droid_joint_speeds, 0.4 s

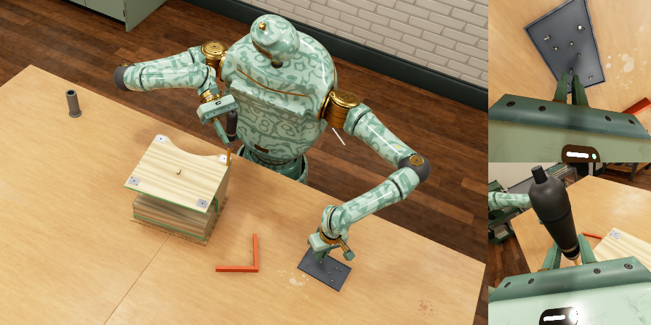R joints 106 40 -60 135 -128 72 22, 458 5 328, 45 77 -45, 86 -50 1, 31. L joints 115 68 -111 105 -115 92 56, 504 372 32, -2 -3 -100, 74 -67 0, 10. Torso joints 176. Camera 1436 442 1442, -61 -24 -75, -45 89 8

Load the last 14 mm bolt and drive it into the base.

[0.00, 0.00, 0.00, 0.00, 0.00, 0.00, 0.00, 0.80, 0.00, 0.00, 0.00, 0.00, 0.00, 0.00, 0.00, 0.91, 0.000]
